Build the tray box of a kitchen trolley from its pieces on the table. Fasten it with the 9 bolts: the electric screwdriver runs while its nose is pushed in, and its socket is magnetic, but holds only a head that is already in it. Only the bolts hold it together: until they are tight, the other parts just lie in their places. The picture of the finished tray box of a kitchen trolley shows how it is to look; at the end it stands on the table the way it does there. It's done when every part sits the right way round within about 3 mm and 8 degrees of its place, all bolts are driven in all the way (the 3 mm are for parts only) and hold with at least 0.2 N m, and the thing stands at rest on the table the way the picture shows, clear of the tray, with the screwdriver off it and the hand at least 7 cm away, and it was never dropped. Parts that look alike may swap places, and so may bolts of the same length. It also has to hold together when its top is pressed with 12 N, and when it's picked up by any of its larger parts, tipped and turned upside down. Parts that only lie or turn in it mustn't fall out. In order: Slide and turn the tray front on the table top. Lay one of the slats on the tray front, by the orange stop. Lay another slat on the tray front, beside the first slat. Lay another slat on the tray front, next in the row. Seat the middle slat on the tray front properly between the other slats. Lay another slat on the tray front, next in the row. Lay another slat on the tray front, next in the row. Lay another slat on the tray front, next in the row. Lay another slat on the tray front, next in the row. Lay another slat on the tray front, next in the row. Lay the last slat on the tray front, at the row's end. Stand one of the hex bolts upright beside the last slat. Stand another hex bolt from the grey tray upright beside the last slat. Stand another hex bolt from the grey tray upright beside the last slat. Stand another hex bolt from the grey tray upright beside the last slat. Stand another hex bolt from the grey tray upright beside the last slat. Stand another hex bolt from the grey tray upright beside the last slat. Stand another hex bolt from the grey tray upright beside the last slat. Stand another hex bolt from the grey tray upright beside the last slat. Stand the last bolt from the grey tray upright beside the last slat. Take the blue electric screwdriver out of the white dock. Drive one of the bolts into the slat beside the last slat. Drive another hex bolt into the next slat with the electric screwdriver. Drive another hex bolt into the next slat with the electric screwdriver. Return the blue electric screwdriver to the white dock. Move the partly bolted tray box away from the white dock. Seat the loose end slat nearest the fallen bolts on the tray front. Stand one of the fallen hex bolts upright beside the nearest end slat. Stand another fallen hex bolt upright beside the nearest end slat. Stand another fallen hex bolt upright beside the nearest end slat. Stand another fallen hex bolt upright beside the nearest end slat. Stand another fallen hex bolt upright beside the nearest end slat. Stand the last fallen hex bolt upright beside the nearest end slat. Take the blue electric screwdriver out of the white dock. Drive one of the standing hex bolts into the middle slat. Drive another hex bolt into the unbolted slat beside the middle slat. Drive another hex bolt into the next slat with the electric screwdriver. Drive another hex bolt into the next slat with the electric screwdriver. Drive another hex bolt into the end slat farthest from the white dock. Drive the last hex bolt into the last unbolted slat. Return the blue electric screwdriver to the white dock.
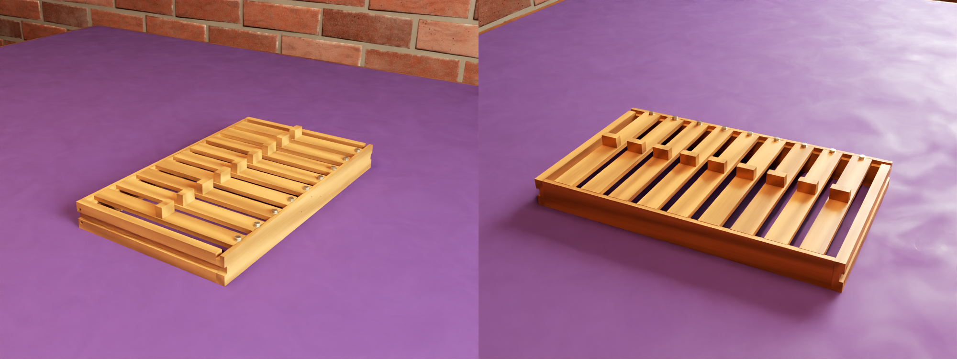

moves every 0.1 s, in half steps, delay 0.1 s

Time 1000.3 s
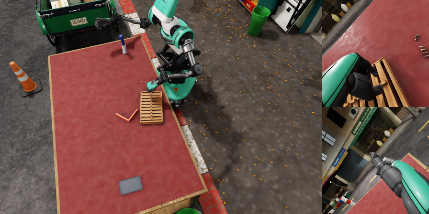C555 R360824697488496401401497512000t564596580i523580605m505584611r487578605l468568591e451874778 L475877549494600500600506504010t515471624i515435626m506456575r490460566l479461559e570859588

L501520502
L501516502
L500514500
L500512500
